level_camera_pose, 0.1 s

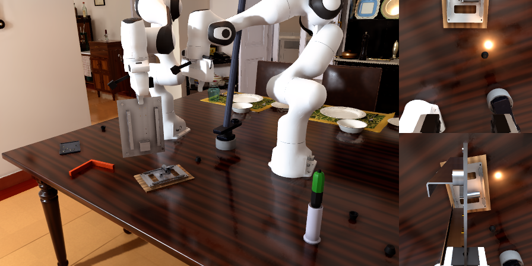R -226 302 1180, 2 100 -5, -32 5 95, 1. L -20 277 1272, -8 100 -5, -48 0 87, 44. Camera 632, -1 35 94, 100 2 0
R443575545502600495468505595001 L495569568492600495452500587044

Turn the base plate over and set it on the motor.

R446577545500600502491498600000
